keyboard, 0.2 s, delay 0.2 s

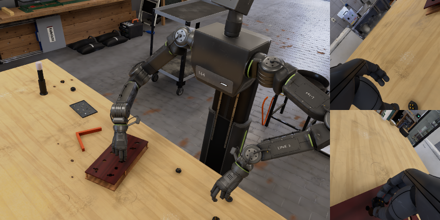R -112 946 983, 0 100 -1, 9 -1 -100, 16, tips 13 23 105, 21 51 106, 5 52 105, -8 34 51, -18 33 47. L 276 886 746, 0 100 0, 85 0 53, 42, tips 13 -12 104, 20 -67 105, 6 -67 105, -8 -34 55, -18 -33 50. Base. Camera 1787, 4 57 82, 100 -8 0

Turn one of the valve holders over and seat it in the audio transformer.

R> a1 f5 w1 x15
